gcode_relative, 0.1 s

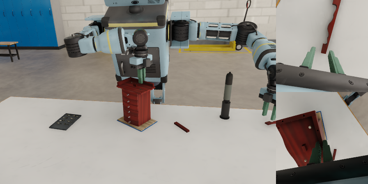R 366 75 205, 0 0 -100, -85 52 0, 7. L 356 671 49, 2 -3 -100, 84 54 0, 36. Base. Camera 1378 272 575, -90 -19 -38, -20 98 -4

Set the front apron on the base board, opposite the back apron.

T1 G91 G1 X0.0 Y0.0 Z0.0 A0.0 B0.0 C0.0 S0.0
T2 G91 G1 X1.3 Y0.2 Z-6.5
